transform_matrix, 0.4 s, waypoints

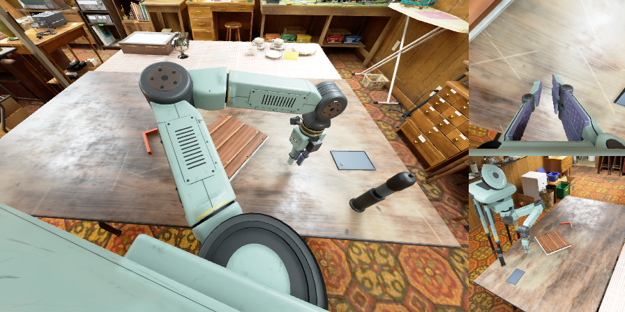R 613 -81 821, -1 1 -100, 61 -79 -1, 19. Base. Head 19 53. Camera 226 23 1292, 56 19 -80, 32 -95 0
matrix: 0.793 0.609 -0.012 0.613 0.609 -0.793 0.005 -0.081 -0.006 -0.011 -1.000 0.821; gripper: 0.019
base: 0.000 0.000 0.000
head: 0.326 0.932

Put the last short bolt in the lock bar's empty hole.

matrix: 0.690 0.724 -0.001 0.666 0.724 -0.690 0.004 -0.222 0.003 -0.003 -1.000 0.818
